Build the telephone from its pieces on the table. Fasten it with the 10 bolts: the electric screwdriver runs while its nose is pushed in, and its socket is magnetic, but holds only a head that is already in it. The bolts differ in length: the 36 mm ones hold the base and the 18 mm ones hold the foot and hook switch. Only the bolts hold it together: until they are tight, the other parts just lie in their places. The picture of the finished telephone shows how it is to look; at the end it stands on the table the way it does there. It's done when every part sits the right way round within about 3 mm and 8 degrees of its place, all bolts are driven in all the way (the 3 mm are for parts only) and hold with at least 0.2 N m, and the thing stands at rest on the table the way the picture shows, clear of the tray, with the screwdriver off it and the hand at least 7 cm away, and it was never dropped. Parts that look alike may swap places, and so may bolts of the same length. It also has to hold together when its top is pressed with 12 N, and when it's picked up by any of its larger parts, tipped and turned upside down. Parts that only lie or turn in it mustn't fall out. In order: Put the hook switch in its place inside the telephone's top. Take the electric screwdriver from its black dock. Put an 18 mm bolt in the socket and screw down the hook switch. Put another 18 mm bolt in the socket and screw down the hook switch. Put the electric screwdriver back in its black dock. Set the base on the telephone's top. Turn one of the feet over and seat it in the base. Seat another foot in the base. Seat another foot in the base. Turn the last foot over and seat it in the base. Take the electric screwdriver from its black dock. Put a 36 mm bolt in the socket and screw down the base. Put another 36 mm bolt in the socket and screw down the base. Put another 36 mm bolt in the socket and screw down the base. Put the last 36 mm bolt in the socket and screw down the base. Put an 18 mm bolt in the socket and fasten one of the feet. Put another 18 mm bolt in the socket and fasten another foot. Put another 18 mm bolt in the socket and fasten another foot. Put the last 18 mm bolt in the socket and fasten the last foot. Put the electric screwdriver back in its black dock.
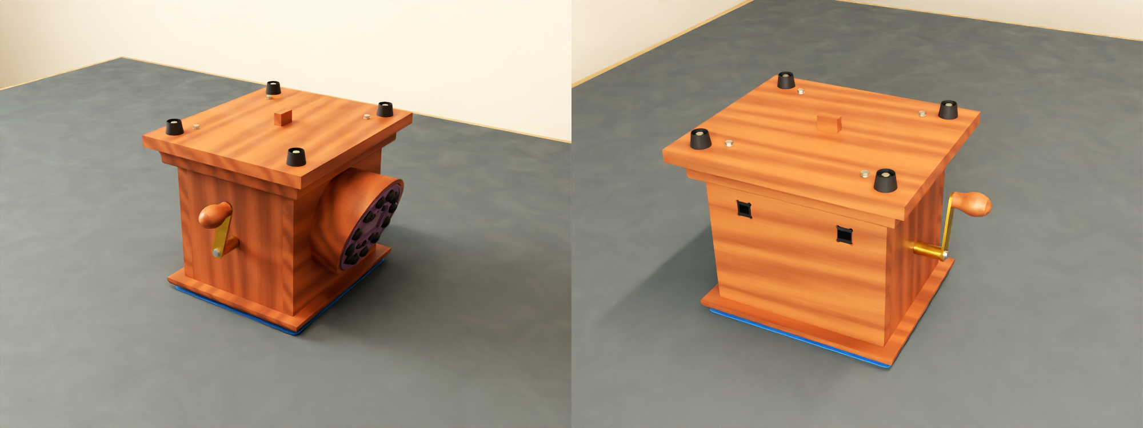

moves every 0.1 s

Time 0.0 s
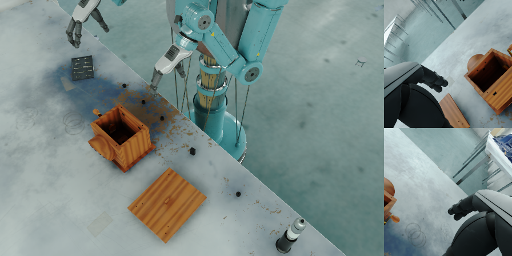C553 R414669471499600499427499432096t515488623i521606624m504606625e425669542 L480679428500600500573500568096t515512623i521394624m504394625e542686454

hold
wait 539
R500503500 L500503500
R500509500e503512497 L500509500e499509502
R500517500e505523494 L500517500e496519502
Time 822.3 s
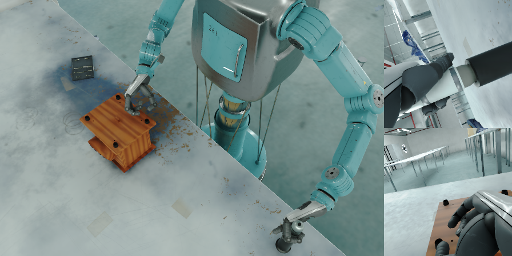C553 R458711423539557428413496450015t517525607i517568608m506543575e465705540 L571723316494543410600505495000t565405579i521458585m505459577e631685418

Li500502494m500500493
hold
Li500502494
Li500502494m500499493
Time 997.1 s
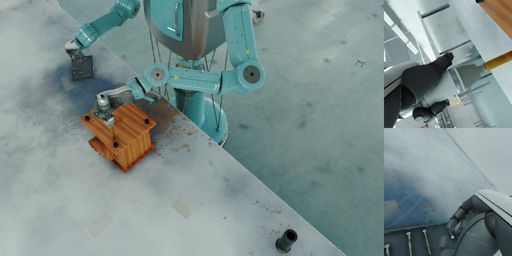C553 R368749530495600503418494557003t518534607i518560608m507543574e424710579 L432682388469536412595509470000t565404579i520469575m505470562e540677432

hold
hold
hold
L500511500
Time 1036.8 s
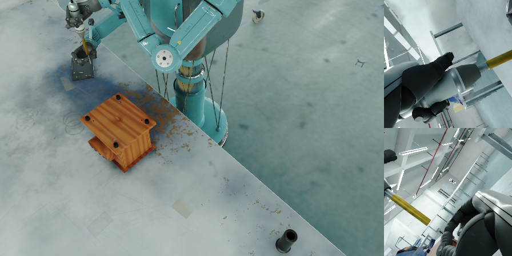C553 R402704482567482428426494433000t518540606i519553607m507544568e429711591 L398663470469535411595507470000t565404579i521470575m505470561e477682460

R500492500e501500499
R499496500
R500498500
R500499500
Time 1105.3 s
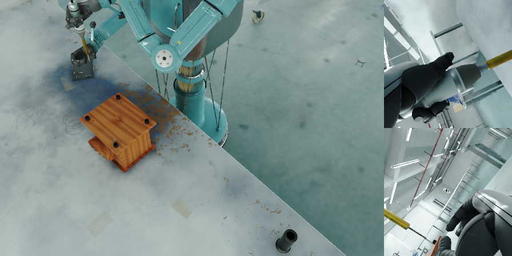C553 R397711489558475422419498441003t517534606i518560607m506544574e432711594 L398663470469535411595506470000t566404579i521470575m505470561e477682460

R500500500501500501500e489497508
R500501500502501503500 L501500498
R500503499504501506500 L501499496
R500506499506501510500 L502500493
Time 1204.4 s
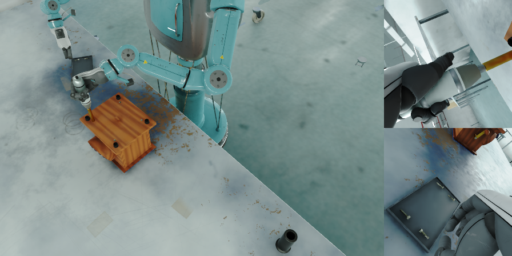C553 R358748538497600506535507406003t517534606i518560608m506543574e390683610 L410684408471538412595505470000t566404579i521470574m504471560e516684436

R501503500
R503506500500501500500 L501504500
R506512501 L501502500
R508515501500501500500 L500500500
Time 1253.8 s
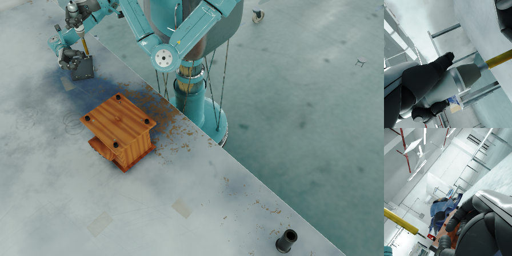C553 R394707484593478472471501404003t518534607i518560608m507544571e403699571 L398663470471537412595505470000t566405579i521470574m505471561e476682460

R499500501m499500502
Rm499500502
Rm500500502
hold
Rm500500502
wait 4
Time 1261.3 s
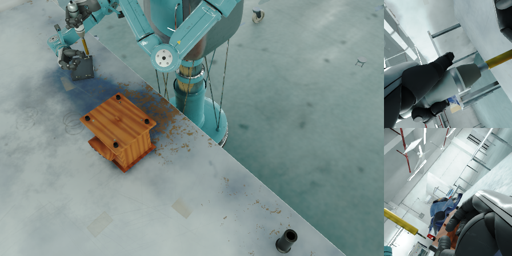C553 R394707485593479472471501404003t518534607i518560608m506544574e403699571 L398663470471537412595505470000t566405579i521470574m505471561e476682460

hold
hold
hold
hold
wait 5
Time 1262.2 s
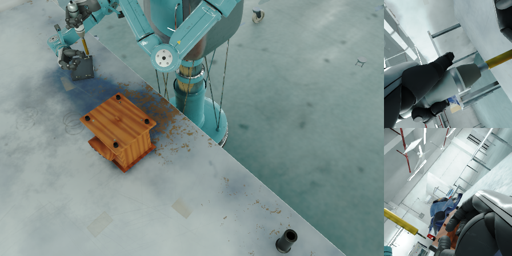C553 R394707485593479472471501404003t518534607i518560608m506544574e403699571 L398663470471537412595505470000t566405579i521470574m505471561e476682460

hold
hold
hold
hold
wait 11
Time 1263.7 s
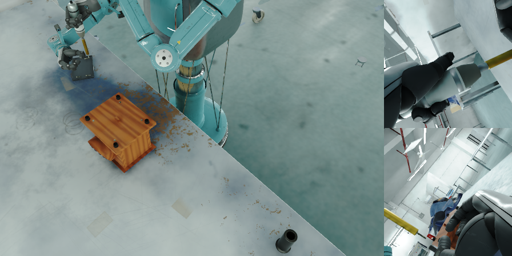C553 R394707485593479472471501404003t518534607i518560608m506544574e403699571 L398663470471537412595505470000t566405579i521470574m505471561e476682460

hold
hold
hold
hold
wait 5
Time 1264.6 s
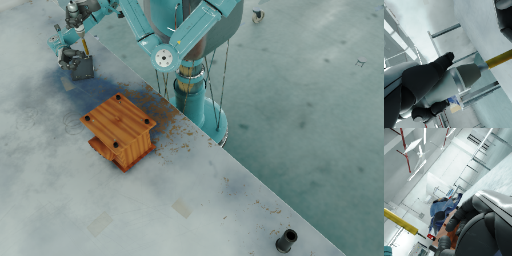C553 R394707485593479472471501404003t518534607i518560608m506544574e403699571 L398663470471537412595505470000t566405579i521470574m505471561e476682460

hold
hold
hold
hold
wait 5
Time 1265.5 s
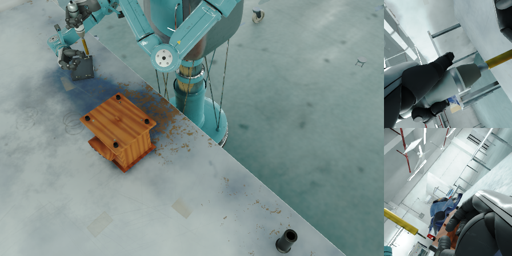C553 R394707485593479472471501404003t518534607i518560608m506544574e403699571 L398663470471537412595505470000t566405579i521470574m505471561e476682460

hold
hold
hold
hold
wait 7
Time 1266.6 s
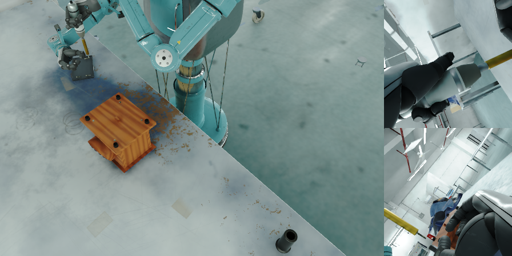C553 R394707485593479472471501404003t518534607i518560608m506544574e403699571 L398663470471537412595505470000t566405579i521470574m505471561e476682460

hold
hold
hold
hold
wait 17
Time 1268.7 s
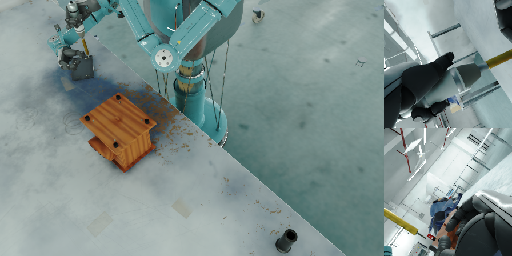C553 R394707485593479472471501404003t518534607i518560608m506544574e403699571 L398663470471537412595505470000t566405579i521470574m505471561e476682460

hold
hold
hold
hold
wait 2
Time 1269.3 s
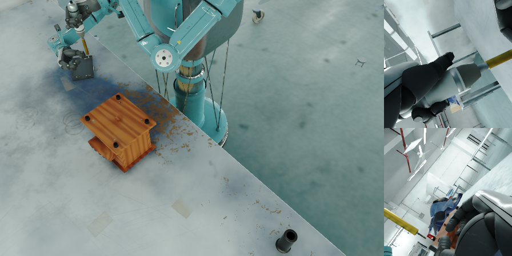C553 R394707485593479472471501404003t518534607i518560608m506544574e403699571 L398663470471537412595505470000t566405579i521470574m505471561e476682460

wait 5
R501501502500499502500 L501500499
R501503505501498505500 L502500498
R501506509503497509500 L504500496501499500500
R502509513504497512500 L506501494500498500500
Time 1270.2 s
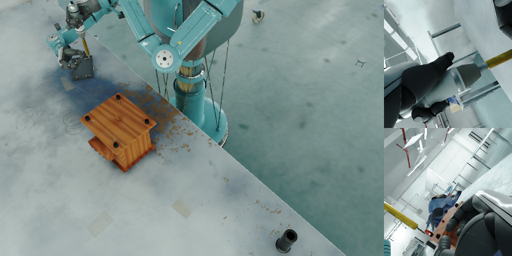C553 R394708487595486474473501404003t518534607i518560608m506544574e401698573 L399663469471537412595505471000t566405579i521470574m505471561e477683460

R502512517504496514500 L508501491500498500500
R502513519504495516500 L509501490500498500500
R501512519504495517500 L511501488501497500500
R500513519505495517500 L513502486501497499500
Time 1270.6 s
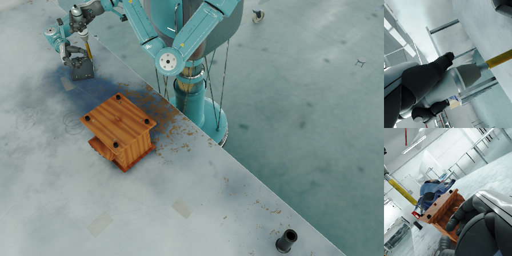C553 R395714494597509479479501402003t518534607i518560608m506544574e399697580 L403664465474537411596505474000t566405579i521470574m505471561e480684457

R499513520504494517500 L514502485501497499500
R499513520504494517500 L514503485500496500500
R498513520503495517500 L514503485500496500500
R497512521503495517500 L514502484500496500500
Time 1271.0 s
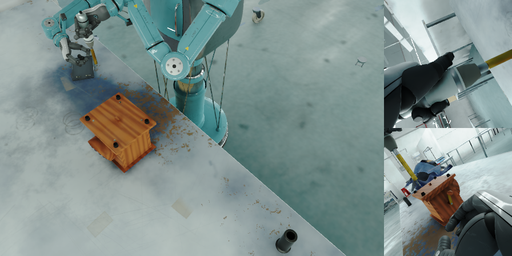C553 R394721503593533488486502401003t518534607i518560608m506544574e396695587 L409665458478537410598505478000t566405579i521470574m505471561e485685454

R496512521503494517500 L514502483500496500500
R495512520503494517500 L514503484501496500500
R495512520502494517500 L513503484501496499500
R494511520501494517500 L513502484500497499500
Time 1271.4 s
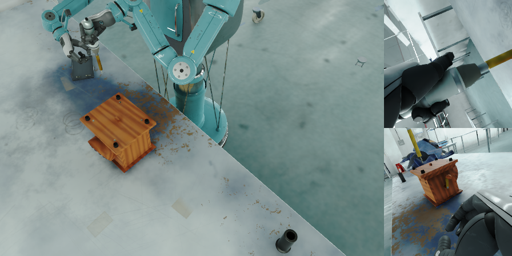C553 R392727512583556497494503400003t518534607i518560608m506544574e394692594 L415667451483537409599505484000t566405579i521470574m505471561e490687451

R493511520501495517500e495491519 L514502484500497500500
R492511520501495517500 L515503484500496500500
R492511520501494517500 L514503484500496500500
R491510520501494517500 L514502484501496500500e516499489
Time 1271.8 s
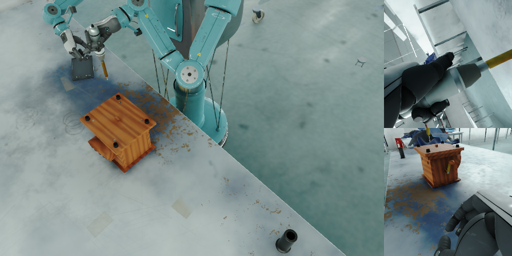C553 R388732520566575503502503400003t518534607i518560608m506544574e392689601 L421668445488537408599505488000t566405579i521470574m505471561e497688447

R491509519501495518500 L514503484501497500500
R491508518500495517500 L514503484500497500500
R490508518499494517500 L513504486500497500500
R489508518499494517500 L511504487501497500500
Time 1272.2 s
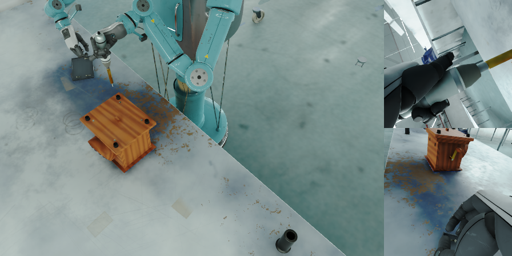C553 R383736528545589507509504400003t518534607i518560608m506544574e392685609 L428669438491537407600505493000t566405579i521470574m505470561e504688444

R489507518499494517500 L509505490501497500500
R489506518499494517500 L507505491
R488505518499494517500 L505505494500499500500
R488505517499495517500 L504506496
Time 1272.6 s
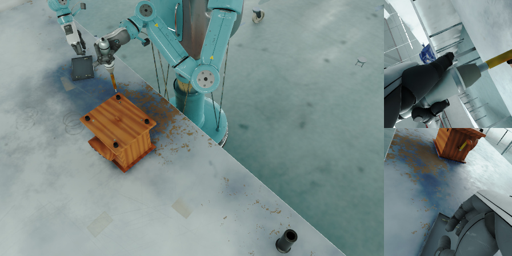C553 R377739536521597509516505401003t518534607i518560608m506544574e393681617 L431672434494537407600505495000t566405579i521470574m505470561e509688443

R488507515498495516500 L503506498
R490509513498495514500 L501505499
R493513510499496510500 L500504500
R495516506499498506500 L500503500
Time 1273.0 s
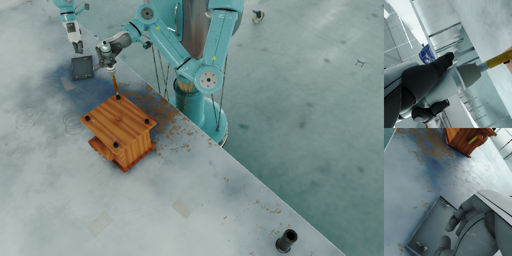C553 R372742541502600507521506402003t518534607i518560608m506544574e394678622 L431674434494537407600505496000t566405579i521470574m505470561e511689443

R498516503499499503500 L500502500
R499512501 L500501500
R501507500
R500503500 L500500500
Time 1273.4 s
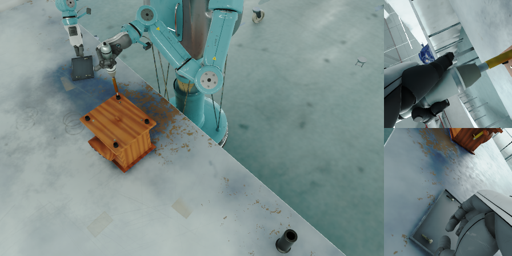C553 R371748542498600506522506403003t518534607i518560608m506544574e396680622 L431675434494537407600505496000t566405579i521470574m505471561e511689443

hold
hold
hold
hold
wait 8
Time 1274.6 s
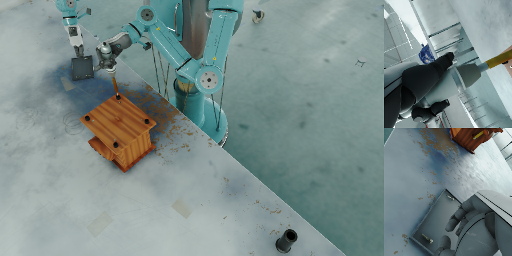C553 R371748542498600506522506403003t518534607i518560608m506544574e396680622 L431675434494537407600505496000t566405579i521470574m505471561e511689443

hold
hold
hold
hold
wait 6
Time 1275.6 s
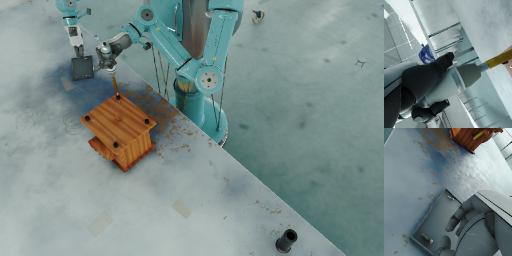C553 R371748542498600506522506403003t518534607i518560608m506544574e396680622 L431675434494537407600505496000t566405579i521470574m505471561e511689443

hold
hold
hold
hold
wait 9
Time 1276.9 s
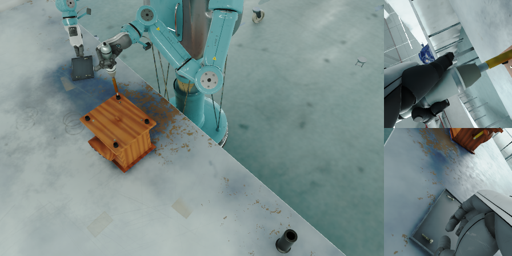C553 R371748542498600506522506403003t518534607i518560608m506544574e396680622 L431675434494537407600505496000t566405579i521470574m505471561e511689443

hold
hold
hold
hold
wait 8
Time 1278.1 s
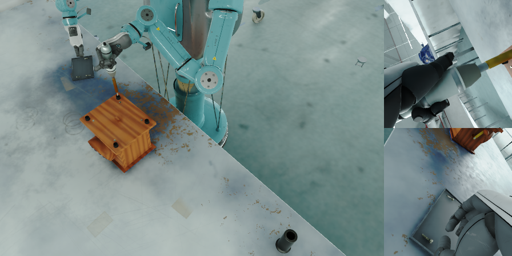C553 R371748542498600506522506403003t518534607i518560608m506544574e396680622 L431675434494537407600505496000t566405579i521470574m505470561e511689443

hold
hold
hold
hold
hold
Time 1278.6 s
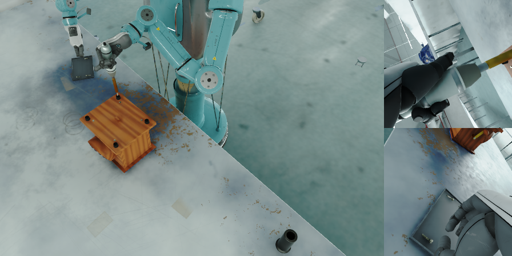C553 R371748542498600506522506403003t518534607i518560608m506544574e396680622 L431675434494537407600505496000t566405579i521470574m505470561e511689443

hold
hold
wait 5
L500500500
L500501500
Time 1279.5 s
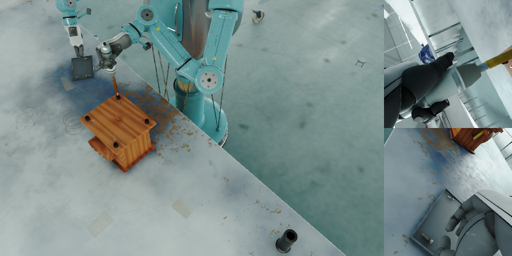C553 R371748542498600506522506403003t518534607i518560608m506544574e396680622 L431675434494537407600505496000t566405579i521470574m505470561e511689443

L500502500
L500503500
L500503500
L500502500
